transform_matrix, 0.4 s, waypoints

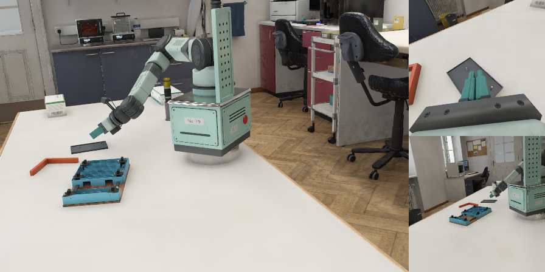R 519 67 817, 83 15 -54, 22 -97 7, 6. Camera -783 1411 1347, 48 -83 -30, -87 -48 -6
matrix: 0.511 0.220 0.831 0.519 0.175 -0.973 0.150 0.067 0.842 0.069 -0.536 0.817; gripper: 0.006

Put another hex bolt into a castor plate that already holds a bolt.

matrix: 0.485 0.611 0.626 0.498 0.446 -0.788 0.424 0.106 0.752 0.074 -0.654 0.848; gripper: 0.000
